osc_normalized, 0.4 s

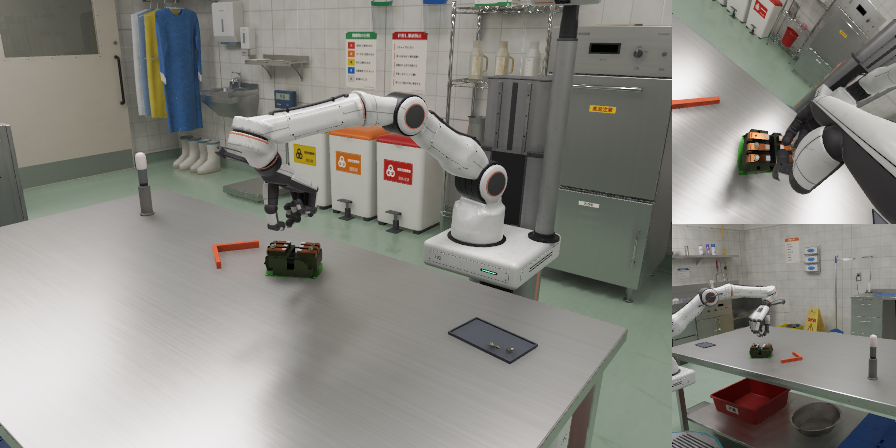R 597 -255 119, 2 0 -100, -100 -6 -2, 0, tips 24 51 155, 26 83 156, 9 62 106, -14 57 94, -30 55 85. Base. Camera 1534 720 598, -72 -62 -33, -65 76 -1

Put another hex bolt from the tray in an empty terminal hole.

[0.001, 0.549, 0.046, 0.034, 0.003, -0.021, 0.99, 0.000, -0.006, 0.000, 0.000, 0.000, 0.000, 0.000, 0.000, 0.000, 0.000, 0.000, 0.000, 0.000, 0.000, 0.000, 0.000, 0.000, 0.000]
